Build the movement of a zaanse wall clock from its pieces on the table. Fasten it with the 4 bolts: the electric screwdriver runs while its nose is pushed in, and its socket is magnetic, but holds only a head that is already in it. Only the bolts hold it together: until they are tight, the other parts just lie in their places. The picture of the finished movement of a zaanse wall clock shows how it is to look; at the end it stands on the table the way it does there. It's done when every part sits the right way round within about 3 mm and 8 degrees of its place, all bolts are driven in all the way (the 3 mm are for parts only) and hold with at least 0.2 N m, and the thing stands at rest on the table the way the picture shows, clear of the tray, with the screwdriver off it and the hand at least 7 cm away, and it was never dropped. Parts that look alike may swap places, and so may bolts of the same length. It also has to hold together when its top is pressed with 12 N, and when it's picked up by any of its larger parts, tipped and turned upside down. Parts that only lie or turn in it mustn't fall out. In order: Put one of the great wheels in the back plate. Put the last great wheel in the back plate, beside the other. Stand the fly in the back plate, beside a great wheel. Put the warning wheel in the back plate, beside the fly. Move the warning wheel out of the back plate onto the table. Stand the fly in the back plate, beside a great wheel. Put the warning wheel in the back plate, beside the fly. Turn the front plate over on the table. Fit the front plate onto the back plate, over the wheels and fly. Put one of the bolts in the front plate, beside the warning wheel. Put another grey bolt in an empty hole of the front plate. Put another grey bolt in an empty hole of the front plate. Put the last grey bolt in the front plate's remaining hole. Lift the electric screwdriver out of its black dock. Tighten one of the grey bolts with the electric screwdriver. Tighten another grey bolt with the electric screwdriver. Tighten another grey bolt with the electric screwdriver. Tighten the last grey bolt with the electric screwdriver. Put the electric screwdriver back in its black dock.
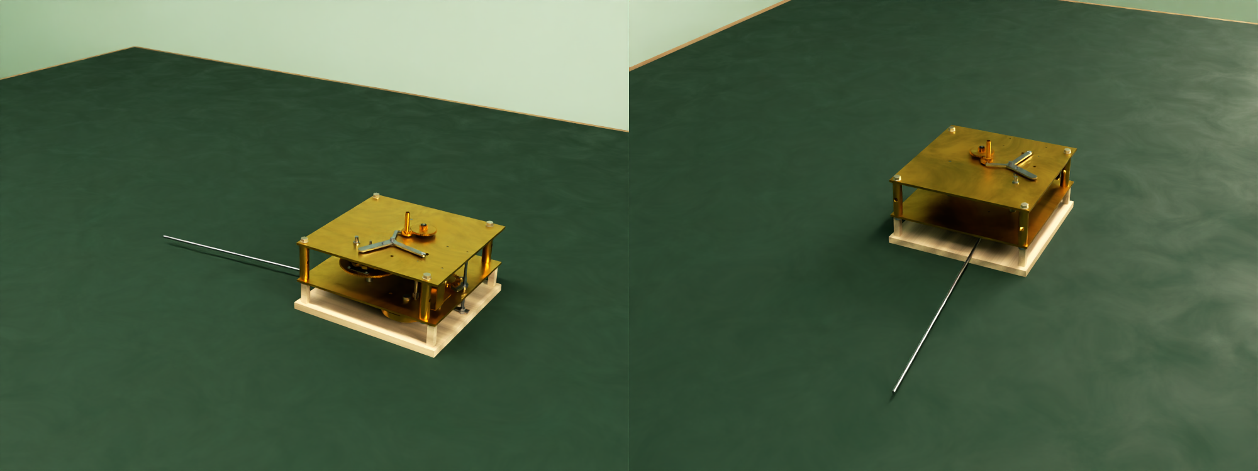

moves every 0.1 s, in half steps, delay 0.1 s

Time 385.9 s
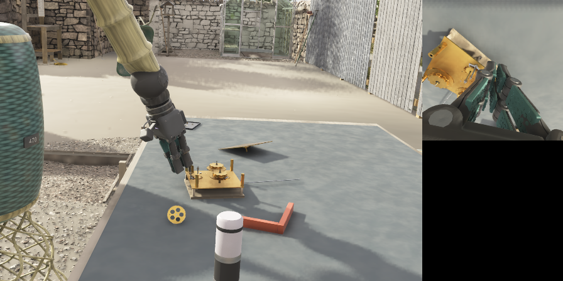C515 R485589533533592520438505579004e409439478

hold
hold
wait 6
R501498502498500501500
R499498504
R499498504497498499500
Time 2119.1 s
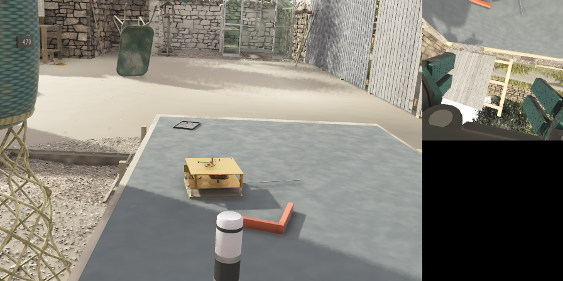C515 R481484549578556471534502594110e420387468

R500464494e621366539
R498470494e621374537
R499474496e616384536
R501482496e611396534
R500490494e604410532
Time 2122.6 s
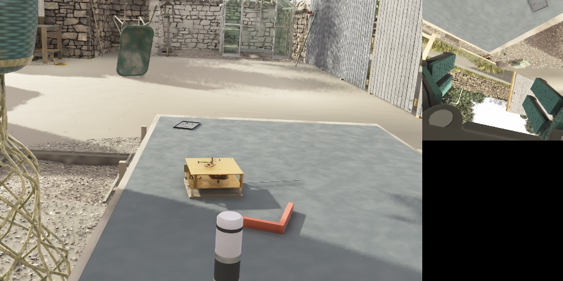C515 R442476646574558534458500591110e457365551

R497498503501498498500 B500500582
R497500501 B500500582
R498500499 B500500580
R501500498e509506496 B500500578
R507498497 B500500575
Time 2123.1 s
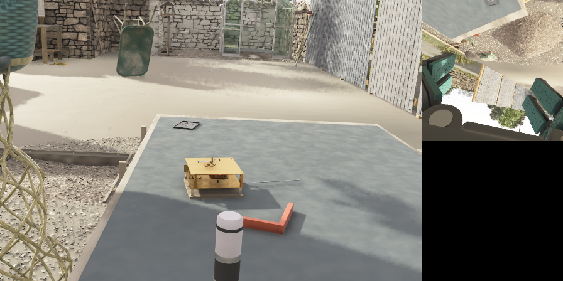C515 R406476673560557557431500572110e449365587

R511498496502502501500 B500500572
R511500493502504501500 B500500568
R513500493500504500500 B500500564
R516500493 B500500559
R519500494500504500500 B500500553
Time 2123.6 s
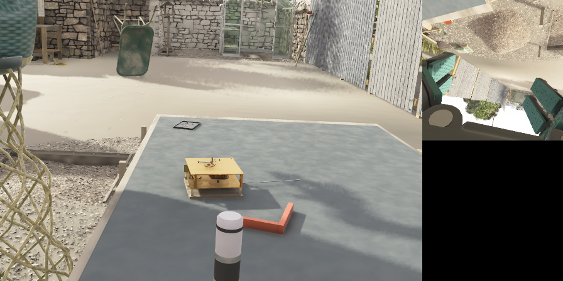C515 R374476685544557569416500554110e437366614

R523500494500506500500 B500500547
R525498494 B500500540
R525498495500504500500 B500500534
R527500495500506500500 B500500527
R529500494500508500500e520502498 B500500520
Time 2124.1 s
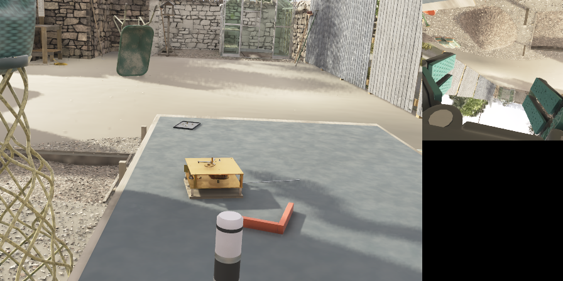C515 R358476687536557574410500543110e428365627

R530500496500508500500 B500500513
R530500497500506500500
R529498495500506500500
R524498494
R514500497500504500500
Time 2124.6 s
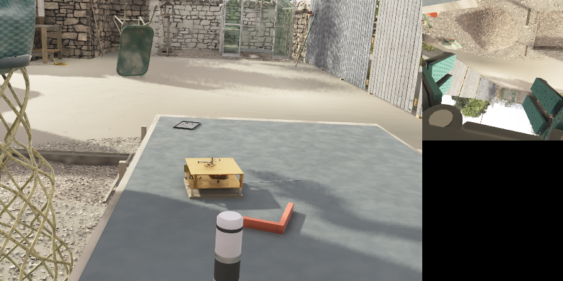C515 R362476687538557573411500546110e430365629

R507500501
hold
hold
hold
hold
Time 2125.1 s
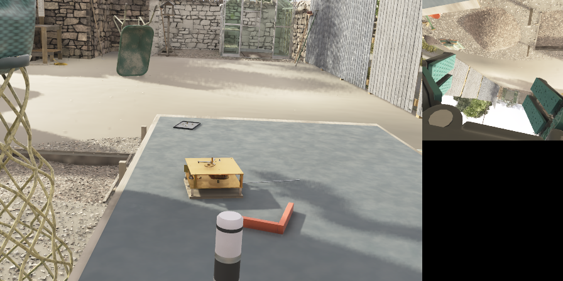C515 R364476687539557572412500547110e431364629

hold
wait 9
R503500501499500498500
R508502502498500496500
R515506503495502496500
R520508503493502495500e513506502
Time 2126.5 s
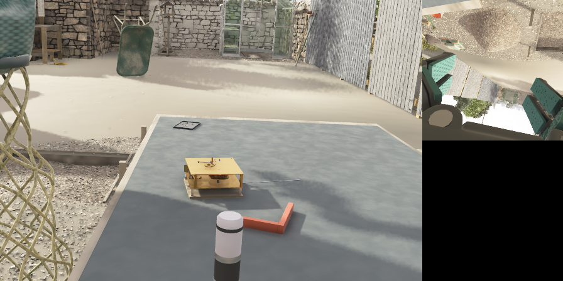C515 R365476687540557572412502548110e431364629

R525508504492502493500
R532510505490502490500e514508501
R537514505488502486500
R542516507486502487500e520510503
R549518505483502486500e529514503
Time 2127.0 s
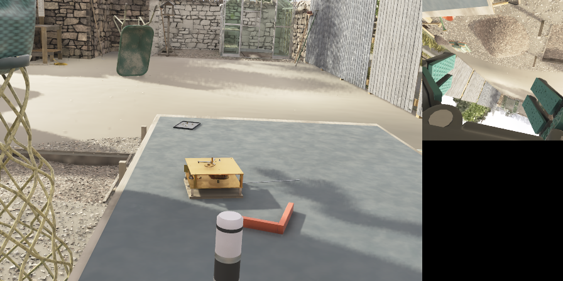C515 R374479688547560565414515548110e434366629

R557522503480502484500
R560522502477502483500e525512500
R564524500475504484500
R568526499473504483500e532518501
R573530497468502483500
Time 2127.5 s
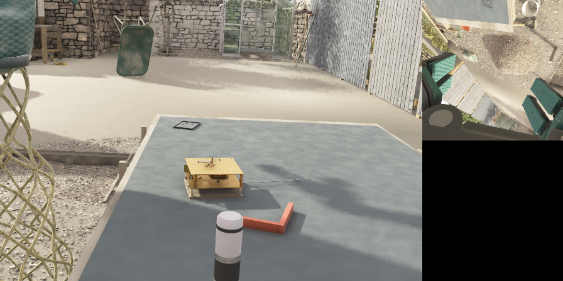C515 R390486689557564551419538545110e442369629

R578534492465502485500e537520501
R578534489465502485500
R580536484463500486500e538522500
R582538478459500488500
R587540475456500490500e543526495
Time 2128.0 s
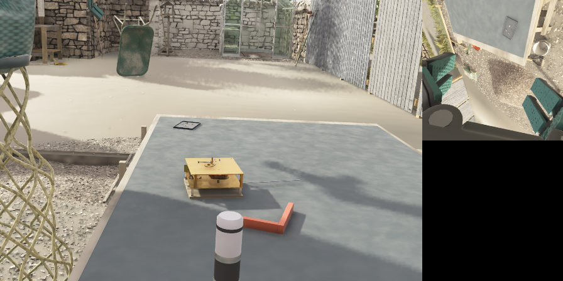C515 R415497685568570524426563524110e454376629

R587542471453500494500
R586544465452500496500
R585542460451500497500e543528495
R583544455448498501500
R584546450447498506500
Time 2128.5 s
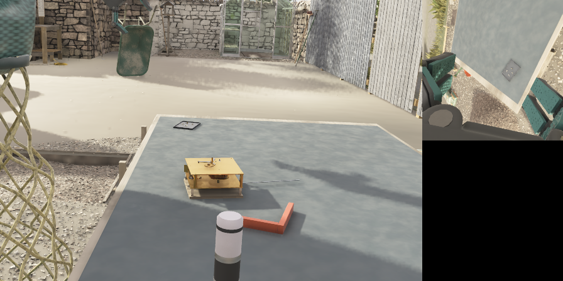C515 R437508677570571495429570495110e464382627

R583546443447498508500
R579544441448500513500
R575544437448500517500
R573544433447498520500e541532487
R570544428449500523500
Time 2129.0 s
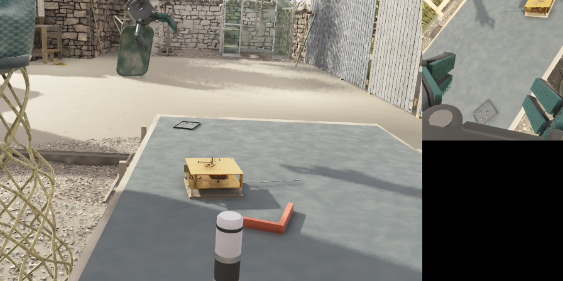C515 R459521660561568460421549462110e477392623

R565542426451502527500e540534485
R561540424453502530500e535532485
R555538422455502534500e536534483
R551536422457502535500e537536480
R549536419461504537500e537536480
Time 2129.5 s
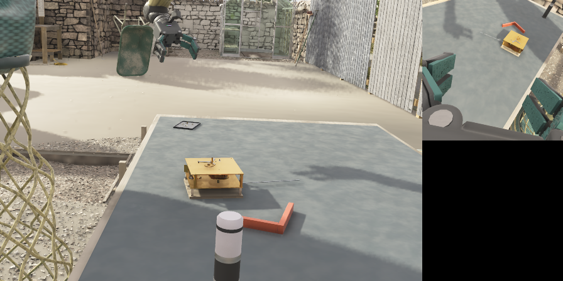C515 R476532639542558430413503450110e488401619

R545534419465506540500e536534478
R540530419467506541500e535534476
R537528421470508541500e533534477
R533526423473508542500e531532477
R530524425475510541500e529534478
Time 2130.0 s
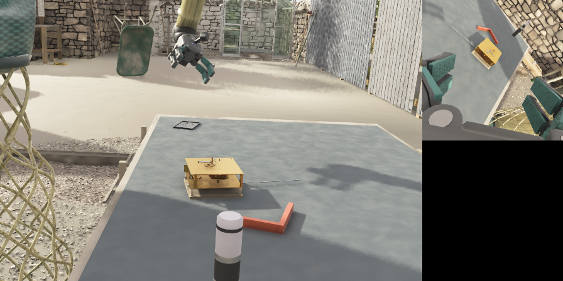C515 R488541616517543411420454462110e498411612

R525522425479512541500e528532476
R524520428484512541500e526528477
R520518428485512540500e524528478
R517516431486512537500e523528476
R516514437490514535500e522526477
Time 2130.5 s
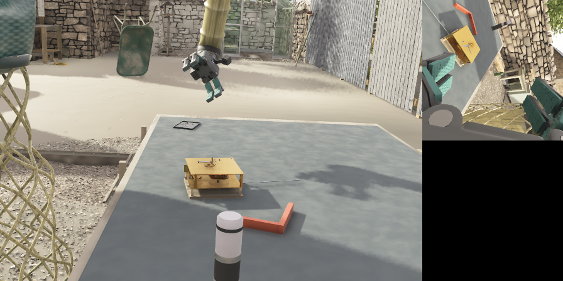C515 R495547596492528404442421482110e506419605

R514514438491514534500e520524478
R512512443495514532500e518522479
R510510447497514531500e517520477
R509508450497514529500e514520479
R506508453497512524500e513518482
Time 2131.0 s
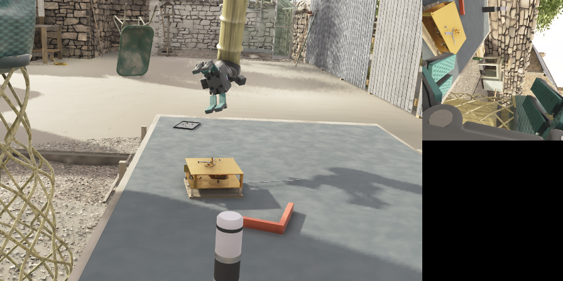C515 R499551580471516406469405493110e512426599

R507506458498512522500e513516482
R506504460500512521500e510514485
R504504466501510518500e508512486
R503504471501508515500e508510486
R502504474500508513500e508510489
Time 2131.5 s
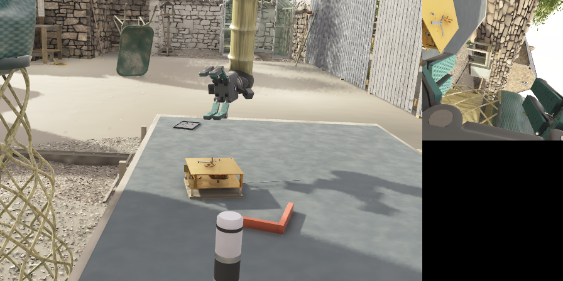C515 R501553568458508410490401496110e516431593

R502502478501508511500
R500502484502506508500e503506494
R500500487501504506500
R499498494500502504500
R499498498
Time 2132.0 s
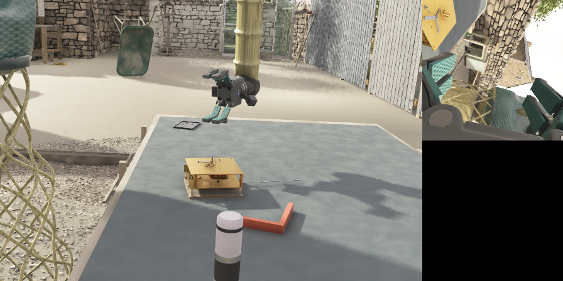C515 R502553564453505412497400495110e517432591

R499500498
hold
hold
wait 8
E494500
E475499
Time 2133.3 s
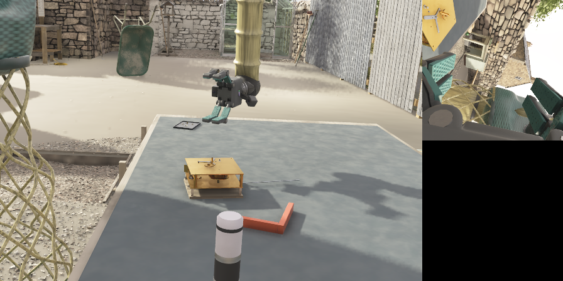C515 R502553563453505412498400495110e517433590

E445498
E412497
E384496
E364496
E356496
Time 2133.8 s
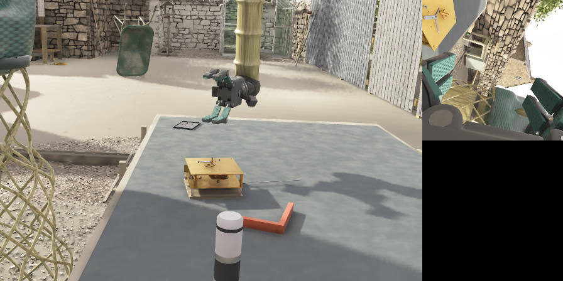C515 R502553563453505412498400495110e517433590

E359496
E375496
E401497
E435498
hold
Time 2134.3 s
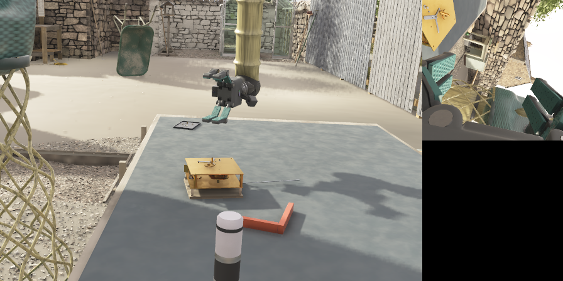C515 R502553563453505412498400495110e517433590

hold
hold
hold
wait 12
R498498500500500500478
R498504500
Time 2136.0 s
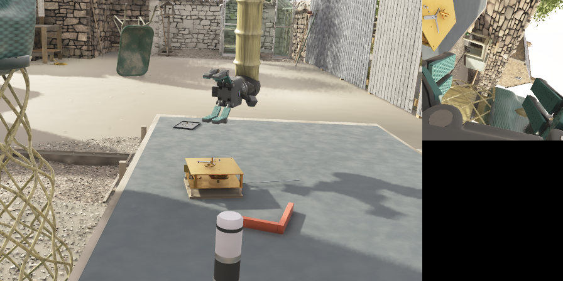C515 R502553563453505412498400495110e517433590

R498512500500500500460
R498522500500500500460
R498528500500500500460
R498526500500500500473
R496522500
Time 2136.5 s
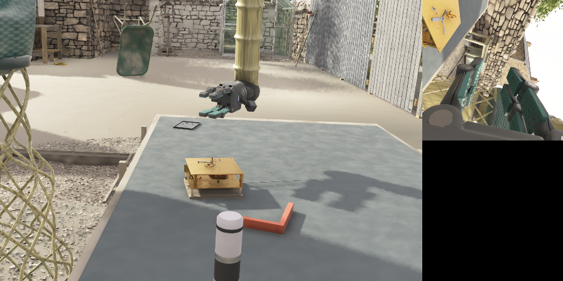C515 R501558563453505412498400496028e517437592

R496514500
hold
hold
hold
hold
hold
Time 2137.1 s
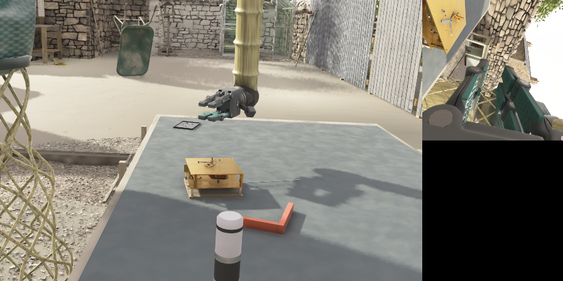C515 R501561564453505412498400495024e517440593

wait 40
R500502500
R500506500
R498512498
R496524496
R495534494
R497542494
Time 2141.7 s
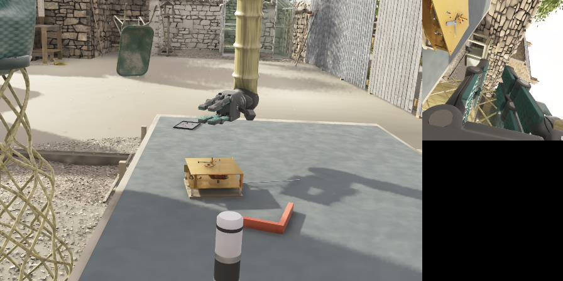C515 R501564563453505412498400495024e517443594

R497546494
R495548494
R495546494
R495536494
R498524496
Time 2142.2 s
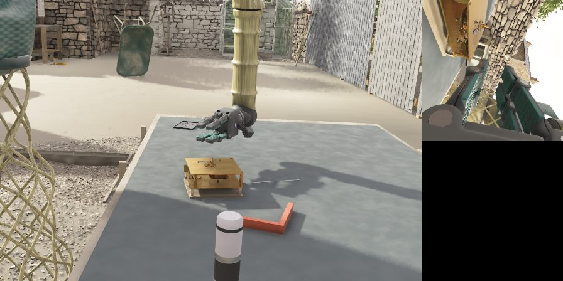C515 R500578562453505412498400496024e516457597

R498504498
R498488498
R498474498
R496468498
R496472498
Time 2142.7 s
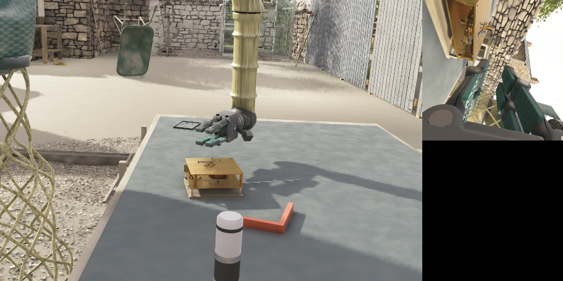C515 R500577561453505412498400495024e516455597

R496480496
R495490492e505492489
R497498492
R495502492
R495504492
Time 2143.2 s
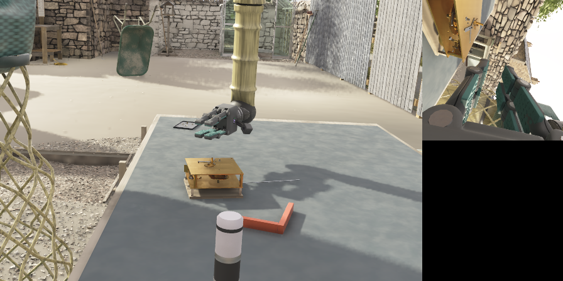C515 R499573560453505412498400495024e517451595

R495510494
R495518494
R498526496
R500534500
R498538500
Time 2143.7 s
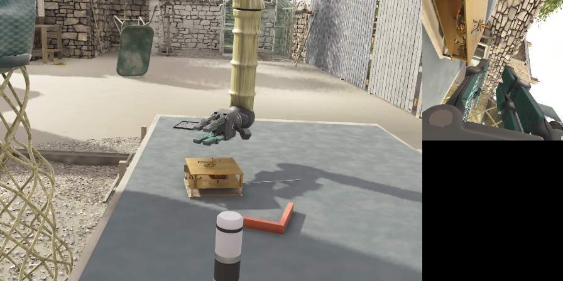C515 R499577558453505412498400495024e517455595

R498538500500500498500
R498534500
R498528500
R498520500
R500512500
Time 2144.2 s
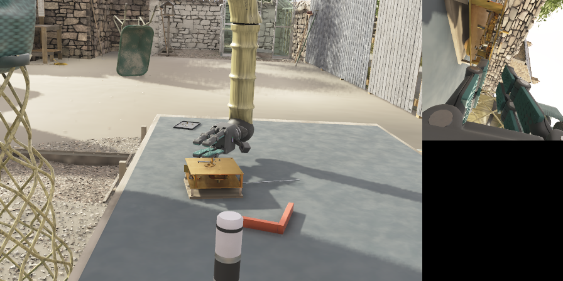C515 R498587558453505412498400496024e516465598

hold
R498500498
hold
hold
hold
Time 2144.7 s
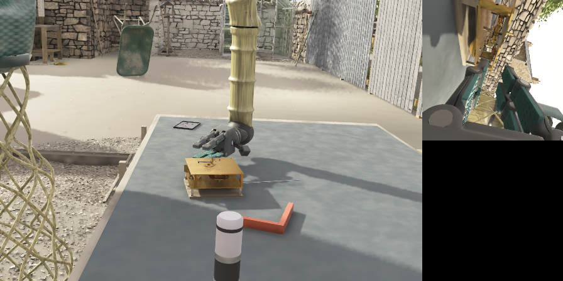C515 R499589558453505412497400496024e515466598

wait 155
R500500500500502500500
R502500500500504500500
R502498498500506500500
R504498496500508500500
R506500495500508500500
R504500498500508500500
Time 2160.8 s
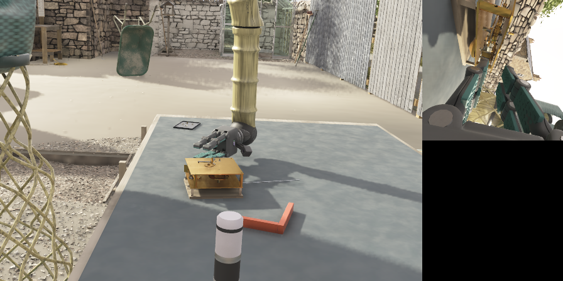C515 R499589557449505414497400496024e516467596

R504498498500510500500
R506498495500510500500
R506500495498510500500
R504500498498510500500
R504498498498510500500
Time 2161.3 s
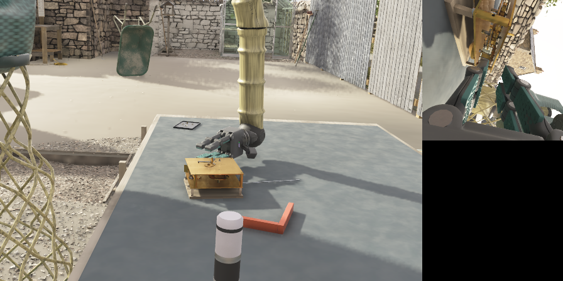C515 R501589556441505419497400496024e518468591

R504498496498510500500
R506500495498510500500
R506500497498508500500
R504498498498508500500
R502498496498508500500
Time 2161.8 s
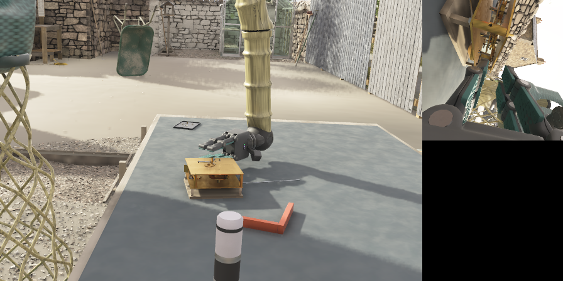C515 R503589556434503425497400498024e520469587

R499500492498506502500
R495500492
R491498493
R491498493
R491498493e505496489
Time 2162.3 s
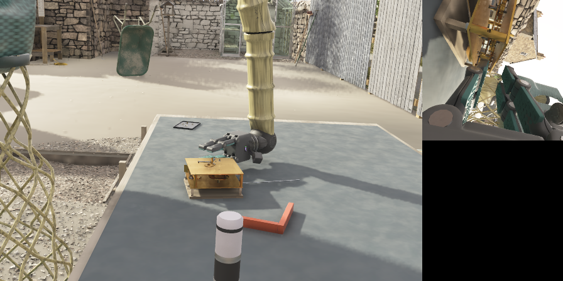C515 R502589554431501428498400500024e520470585

R491498493
R491498491
R491498493
R491498495
R494498497
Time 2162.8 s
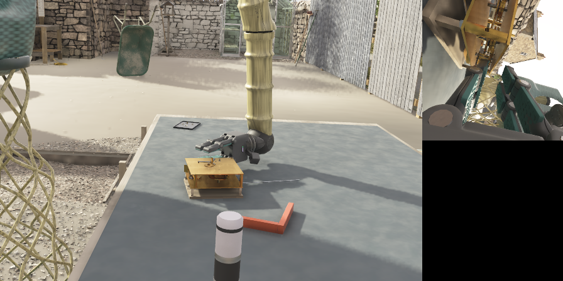C515 R500589552431501428498400500024e521469583

R496500496
hold
hold
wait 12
R498498498
hold
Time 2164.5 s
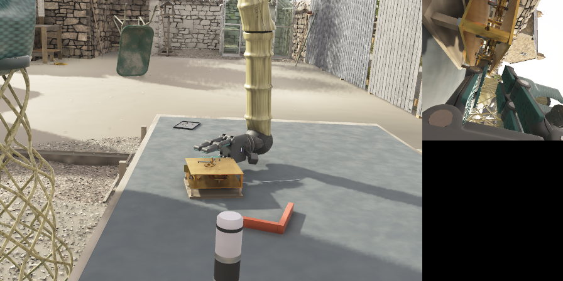C515 R499589551431501428498400500024e521469583

R496500498
R496500496
hold
R498498498
R496498498
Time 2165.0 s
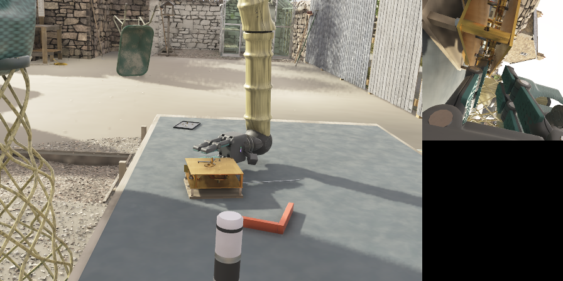C515 R499589550431501428498400500024e521469582

hold
hold
hold
R498498498
hold
hold
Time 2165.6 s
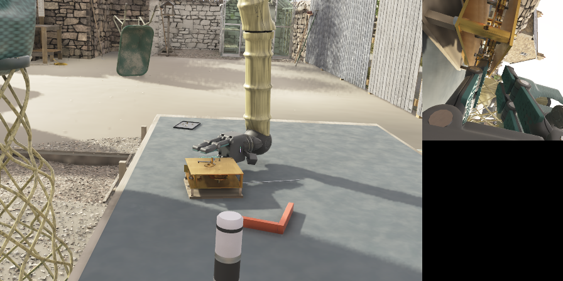C515 R499589550431501428498400500024e522469582

hold
hold
hold
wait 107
R498498498
hold
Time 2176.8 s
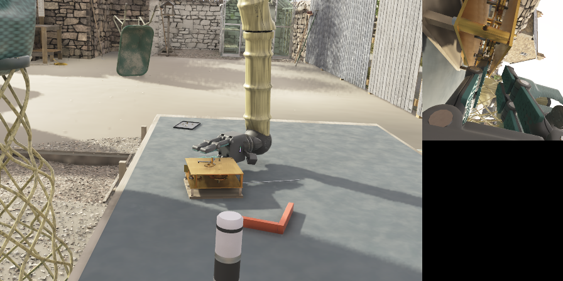C515 R498589550431501428498400500024e522469582

R498496498
hold
hold
hold
hold
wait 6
